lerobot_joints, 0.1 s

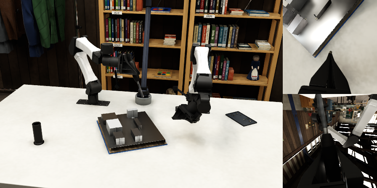R joints 48 -40 144 -15 66 -11, 238 -9 270, 31 95 3, -93 30 -21, 33. L joints -3 16 101 66 57 48, 367 199 102, -1 -54 -84, -79 52 -33, 1. Camera 1689 208 791, -91 -12 -40, -14 99 2
{"right_j1.pos": 48.1, "right_j2.pos": -40.4, "right_j3.pos": 144.0, "right_j4.pos": -15.3, "right_j5.pos": 65.9, "right_j6.pos": -11.3, "right_grip.pos": 43, "left_j1.pos": -3.4, "left_j2.pos": 16.1, "left_j3.pos": 100.9, "left_j4.pos": 65.6, "left_j5.pos": 57.5, "left_j6.pos": 47.6, "left_grip.pos": 2}

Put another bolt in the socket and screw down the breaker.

{"right_j1.pos": 48.1, "right_j2.pos": -40.1, "right_j3.pos": 145.5, "right_j4.pos": -17.2, "right_j5.pos": 65.2, "right_j6.pos": -11.7, "right_grip.pos": 30, "left_j1.pos": 2.8, "left_j2.pos": 15.9, "left_j3.pos": 101.5, "left_j4.pos": 65.3, "left_j5.pos": 54.2, "left_j6.pos": 50.6, "left_grip.pos": 0}
